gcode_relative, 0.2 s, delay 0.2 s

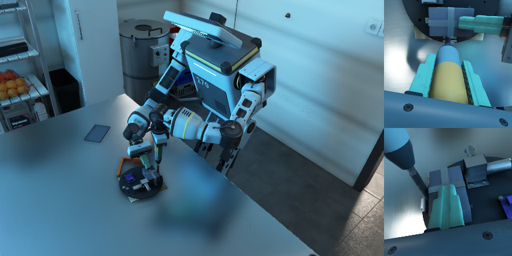R 566 98 67, 14 91 -38, 99 -15 1, 0. L 531 136 170, 4 -1 -100, -34 -94 -1, 34. Base. Camera 1127 1029 1113, -53 -60 -60, -77 64 5

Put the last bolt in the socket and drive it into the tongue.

T2 G91 G1 X0.0 Y0.0 Z0.0 A0.0 B0.0 C0.0 S0.0
